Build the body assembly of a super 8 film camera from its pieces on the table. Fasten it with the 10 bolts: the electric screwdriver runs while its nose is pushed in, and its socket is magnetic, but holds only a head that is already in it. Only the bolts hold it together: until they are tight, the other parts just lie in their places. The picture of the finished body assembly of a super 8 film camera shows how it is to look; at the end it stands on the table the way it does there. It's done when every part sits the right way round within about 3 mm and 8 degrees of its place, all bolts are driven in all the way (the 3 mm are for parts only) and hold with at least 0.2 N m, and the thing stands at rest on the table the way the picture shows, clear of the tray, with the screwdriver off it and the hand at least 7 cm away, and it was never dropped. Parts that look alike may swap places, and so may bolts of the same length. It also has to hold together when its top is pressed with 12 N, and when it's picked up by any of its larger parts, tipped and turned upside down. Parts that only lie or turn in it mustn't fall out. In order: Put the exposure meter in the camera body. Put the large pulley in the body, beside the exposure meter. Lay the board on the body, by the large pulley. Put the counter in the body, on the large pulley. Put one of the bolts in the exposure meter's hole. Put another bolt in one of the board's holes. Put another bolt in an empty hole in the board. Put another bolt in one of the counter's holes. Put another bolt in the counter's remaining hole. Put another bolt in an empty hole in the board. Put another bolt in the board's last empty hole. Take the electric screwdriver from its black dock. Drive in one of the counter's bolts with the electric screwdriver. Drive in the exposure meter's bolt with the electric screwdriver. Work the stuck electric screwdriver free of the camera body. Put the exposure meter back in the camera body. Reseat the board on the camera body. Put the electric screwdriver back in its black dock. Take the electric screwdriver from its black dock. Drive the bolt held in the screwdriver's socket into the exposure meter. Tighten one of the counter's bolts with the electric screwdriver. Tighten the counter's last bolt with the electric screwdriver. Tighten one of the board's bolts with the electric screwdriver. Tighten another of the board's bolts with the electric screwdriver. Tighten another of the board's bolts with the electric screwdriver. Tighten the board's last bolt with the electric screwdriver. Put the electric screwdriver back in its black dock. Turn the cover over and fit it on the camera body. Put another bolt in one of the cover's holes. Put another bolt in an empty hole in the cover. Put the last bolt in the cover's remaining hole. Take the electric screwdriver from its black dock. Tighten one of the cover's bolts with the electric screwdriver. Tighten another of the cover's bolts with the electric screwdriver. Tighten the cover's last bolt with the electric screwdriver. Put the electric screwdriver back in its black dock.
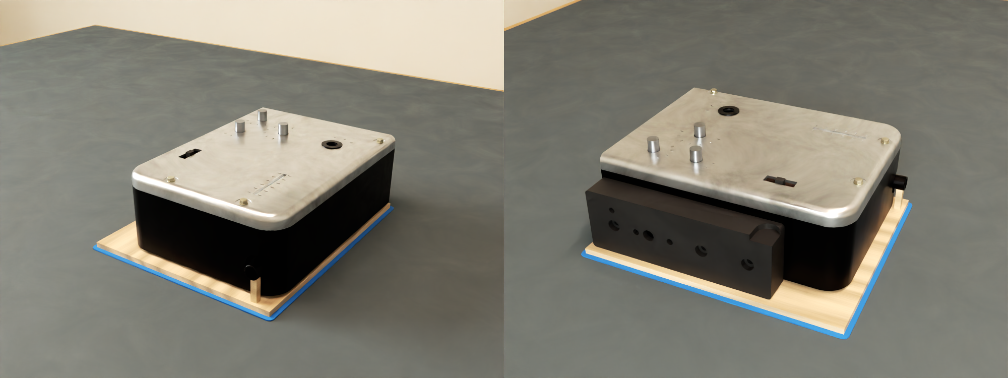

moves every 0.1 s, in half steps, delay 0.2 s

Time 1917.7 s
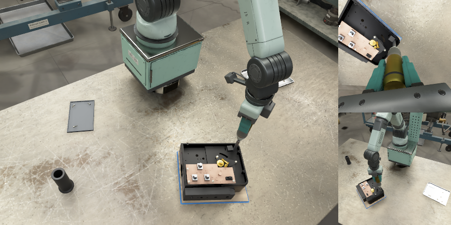C553 R569652354511599502557492582033e532540405

hold
hold
hold
hold
